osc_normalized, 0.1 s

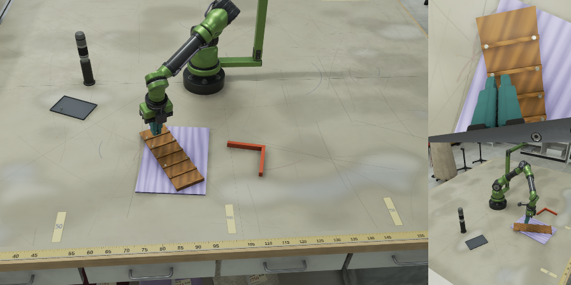R 388 -182 94, -14 -8 -99, -43 90 -1, 6. Camera 1506 -98 1079, -73 7 -68, 8 100 2

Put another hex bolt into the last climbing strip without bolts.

[0.096, 0.104, -0.010, 0.038, -0.084, -0.006, 0.90]
